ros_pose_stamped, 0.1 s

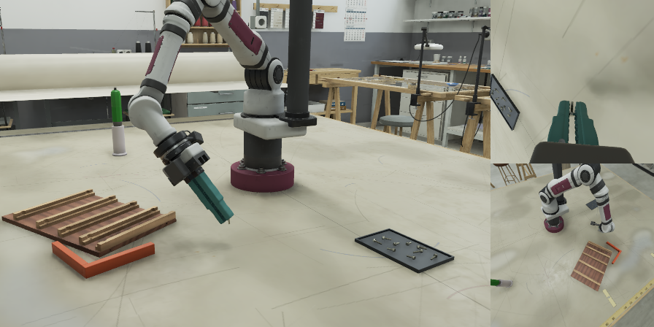R 247 307 59, -46 45 -77, 41 -66 -63, 6. Camera 574 1058 379, -43 -87 -26, -90 44 0
pose: {position: {x: 0.2473, y: 0.3074, z: 0.0588}, orientation: {x: -0.897, y: -0.282, z: 0.159, w: 0.300}}
gripper: {position: 0.0060}

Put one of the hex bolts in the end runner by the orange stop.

pose: {position: {x: 0.2934, y: 0.2899, z: 0.0607}, orientation: {x: -0.928, y: -0.128, z: 0.194, w: 0.290}}
gripper: {position: 0.0000}
